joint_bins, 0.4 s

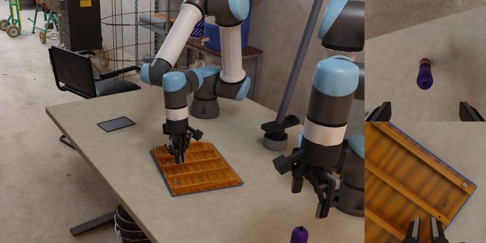R joints 29 22 105 128 83 98, 483 3 849, -5 12 -99, 94 35 0, 13. L joints -33 0 98 98 90 -49, 542 577 1054, 0 0 -100, -27 -96 0, 84. Camera 1157 989 1547, -51 -75 -43, -83 55 4

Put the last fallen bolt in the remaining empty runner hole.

130 132 121 126 145 186 38 128 128 128 128 128 128 252
